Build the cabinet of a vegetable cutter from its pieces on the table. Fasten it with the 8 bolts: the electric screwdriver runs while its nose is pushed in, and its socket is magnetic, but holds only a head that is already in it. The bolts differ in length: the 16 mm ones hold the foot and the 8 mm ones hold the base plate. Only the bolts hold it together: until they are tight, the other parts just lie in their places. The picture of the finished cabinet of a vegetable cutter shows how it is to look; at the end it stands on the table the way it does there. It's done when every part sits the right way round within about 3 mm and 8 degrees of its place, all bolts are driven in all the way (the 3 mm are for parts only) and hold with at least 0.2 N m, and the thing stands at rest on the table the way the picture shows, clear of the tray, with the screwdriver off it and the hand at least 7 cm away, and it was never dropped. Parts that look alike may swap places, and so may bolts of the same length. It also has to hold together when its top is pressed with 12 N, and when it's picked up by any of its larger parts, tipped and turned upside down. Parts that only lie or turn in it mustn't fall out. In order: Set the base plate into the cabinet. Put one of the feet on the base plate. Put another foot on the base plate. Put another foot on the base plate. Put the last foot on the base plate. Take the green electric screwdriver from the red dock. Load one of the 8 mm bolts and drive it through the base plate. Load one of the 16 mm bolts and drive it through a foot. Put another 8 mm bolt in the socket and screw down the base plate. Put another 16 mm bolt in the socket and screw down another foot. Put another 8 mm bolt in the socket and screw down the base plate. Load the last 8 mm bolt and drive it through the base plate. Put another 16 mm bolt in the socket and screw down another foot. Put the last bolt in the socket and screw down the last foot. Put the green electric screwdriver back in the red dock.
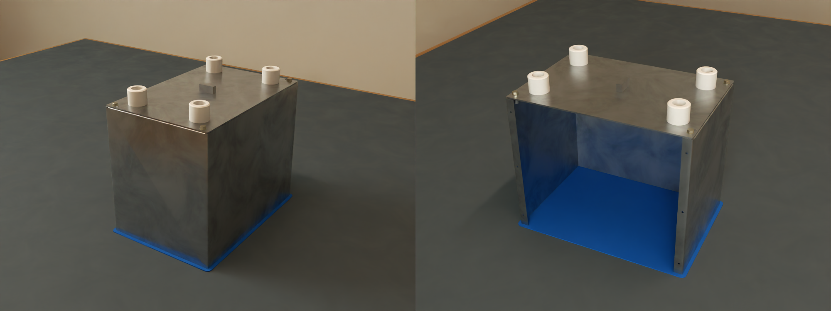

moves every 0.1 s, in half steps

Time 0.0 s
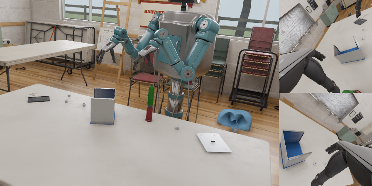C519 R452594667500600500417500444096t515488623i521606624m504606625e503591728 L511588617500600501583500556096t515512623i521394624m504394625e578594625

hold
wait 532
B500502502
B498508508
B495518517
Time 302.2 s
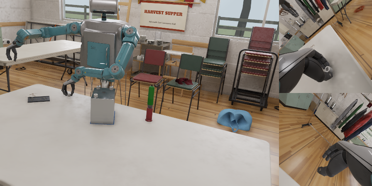C519 R263615732497600498408498538034t515522625i521571625m504571625e311568793 L377670706500600501598500482021t515472625i521435626m504435626e469613680

Lt500495500i500506500m500506500
Lt500500499i500501500m500506500
Lt500496499i499504499m500501499
Lt501492498i499505498m500501498
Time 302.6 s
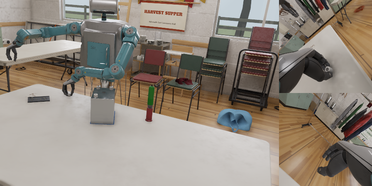C519 R263615732497600498408498538034t515522625i521571625m504571625e311568793 L377670706500600501598500482016t515471625i521439626m504441626e469613679

hold
hold
hold
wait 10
Lt500493498
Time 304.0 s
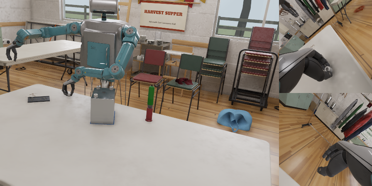C519 R263615732497600498408498538034t515522625i521571625m504571625e311568793 L377670706501600501598500482015t515469625i521439626m504440625e469613680

hold
hold
hold
hold
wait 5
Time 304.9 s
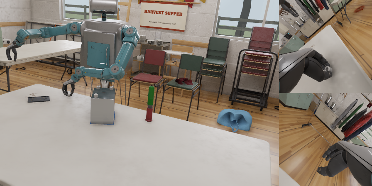C519 R263615732497600498408498538034t515522625i521571625m504571625e311568793 L377670706500600501598500482015t514469624i521439626m504440625e469613680

Lm500502500
hold
hold
hold
hold
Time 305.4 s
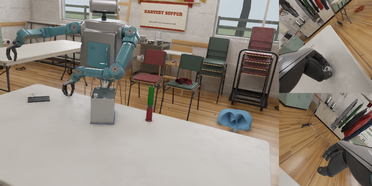C519 R263615732497600498408498538034t515522625i521571625m504571625e311568793 L377670706500600501598500482015t514469624i521439626m504440626e469613680

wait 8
Lt501494499
hold
hold
hold
Lt501493498
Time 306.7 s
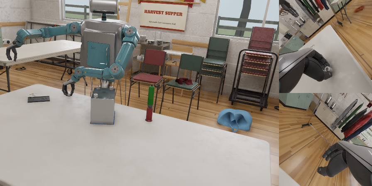C519 R263615732497600498408498538034t515522625i521571625m504571625e311568793 L377670706500600501598500482015t514469625i521439626m504440626e469613680

hold
hold
hold
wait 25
Lm501502499
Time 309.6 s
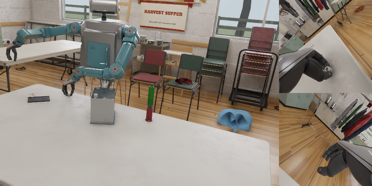C519 R263615732497600498408498538034t515522625i521571625m504571625e311568793 L377670706500600501598500482015t514469624i521439626m504440626e469613680

hold
hold
hold
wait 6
Lt502494499
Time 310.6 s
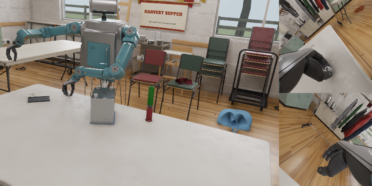C519 R263615732497600498408498538034t515522625i521571625m504571625e311568793 L377670706500600501598500482015t514469624i521439626m504440626e469613680

hold
hold
hold
Lt500493498
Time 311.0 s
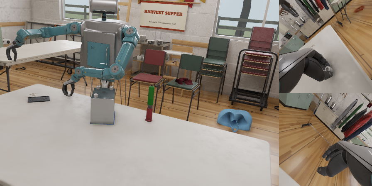C519 R263615732497600498408498538034t515522625i521571625m504571625e311568793 L377670706500600501598500482015t515470625i521439626m504440625e469613680

hold
hold
hold
Ri500501500m500501500
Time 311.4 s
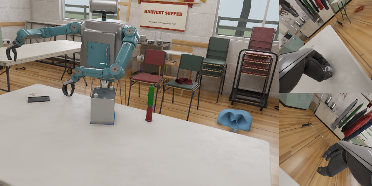C519 R263615732497600498408498538034t515522625i521571625m504571625e311568793 L377670706500600501598500482015t515469625i521439626m504440625e469613680

R512498497494496499500t501499500i500502500m500502500 L500488500
R527496489487490495500 L500472500
R540496479483486492500e511510523 L500462500502500502500
R551494474479482490500e523562526 L501452494506496503500
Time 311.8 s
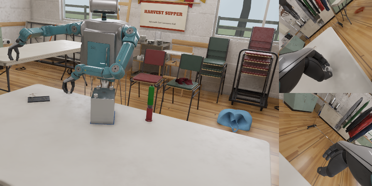C519 R269614729501599488405505531036t515521625i521572625m504573625e312565797 L377664706500600502598501483015t515469625i521439626m504440625e469612678

R558496476475480489500 L502444486513490507500
R560494475473478489500 L504448479521486510500
R561494473470478487500 L505458475526484513500
R559494473470478487500 L507464473528482515500
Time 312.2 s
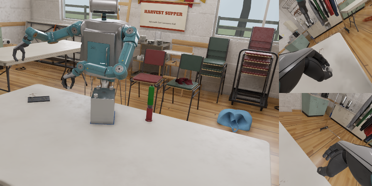C519 R282612722513594468402517513036t515521625i521572625m504573625e319580802 L378653702491598517599510494015t515469625i521439626m504440625e475611675

R559494471470478487500 L507466475528480515500
R561496471471478489500 L505466475528480515500
R563498471473478489500e532540515 L505466475528480513500
R561496471472478487500 L505466475528482513500e536500494
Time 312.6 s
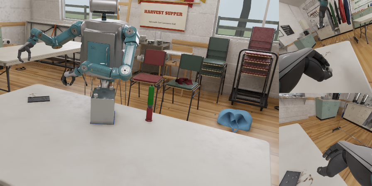C519 R296611716526584453404526493036t515521625i521572625m504573625e326590806 L379646697477591534597520512015t515469625i521439626m504440625e483612674

R561496469472478487500 L507466475528482515500
R561498469470478487500 L507466475528480515500
R559498469470478487500 L506468477528480515500
R559496469471478489500 L505468475528482515500
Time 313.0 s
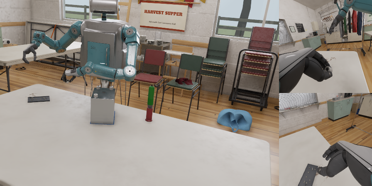C519 R309610708542570442409530471036t515521625i521572625m504573625e333598807 L379638692462579548592526530015t515469625i521439626m504440625e491613675

R559496469471478489500 L505468475528482515500
R561498469470478487500 L506468477528482513500
R561498469472478487500 L506468477528480513500
R561498469473478489500 L506468477528480515500
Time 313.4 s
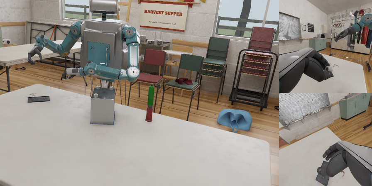C519 R323608701557553437418529451036t515521625i521572625m504573625e341605807 L380630688447564556584526548015t515469625i521439626m504440625e496615677

R561498469471478489500 L506468477528482515500
R561498469470478487500 L508468479528482515500
R561498469470478487500 L506468479528480515500
R561498467471478489500 L506468479526480515500
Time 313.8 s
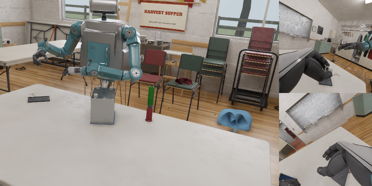C519 R337607695571534438430523432036t515521625i521572625m504573625e347611804 L380623683433545559573523565015t515469625i521439626m504440625e500617681

R561498467473478489500 L506468479526482515500
R561496467472476487500 L506468479528482513500
R561496467470476487500 L504468479528480513500
R561496465471478489500 L504468479528480515500
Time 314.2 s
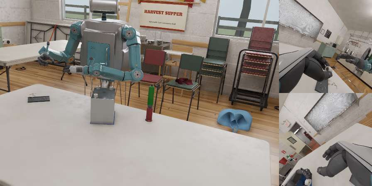C519 R350606688583515446445512418036t515521625i521572625m504573625e353617798 L381615678421526556561515578015t515469625i521439626m504440625e502620689

R559498465473480489500 L504468479528480515500
R555498468475480489500 L504468479528482515500
R547498473479482490500 L504470481526482515500
R528498483487490495500 L504472483524482513500
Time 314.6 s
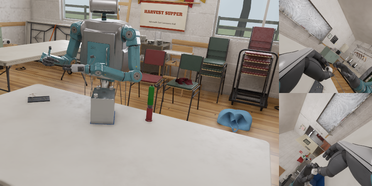C519 R362604681590500457457500410036t515521625i521572625m504573625e359622788 L382607674413507548548504587015t515469625i521439626m504440625e500624699

L505476487521484510500
L503486492513490507500
R498502502500500500500
R500502500
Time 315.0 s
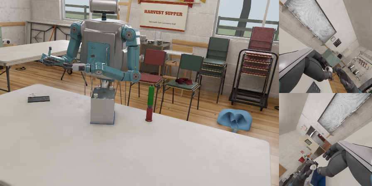C519 R362604681590500457457500410036t515521625i521572625m504573625e360623787 L382605672410499543543499590015t515469625i521439626m504440625e497626706

hold
L498498502
hold
L500500500
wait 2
